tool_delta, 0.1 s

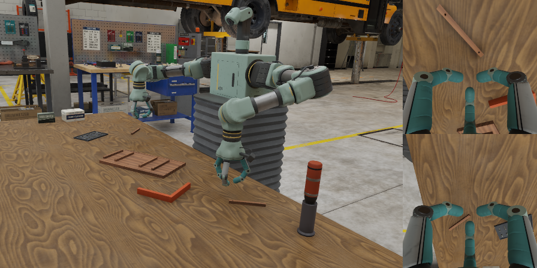R -297 392 1685, 0 100 -1, -99 0 -15, 28, tips 0 -22 132, 19 11 132, -19 11 132. L 109 452 1045, 0 100 -1, -36 0 -93, 28, tips 0 22 132, 19 -11 133, -19 -11 132. Base. Camera 502, 1 27 96, 100 -4 0

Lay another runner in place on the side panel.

R500500500500500500501t500500500i500500500m500500501 L555516503500500479501t500500500i500500500m500500500 B500500500
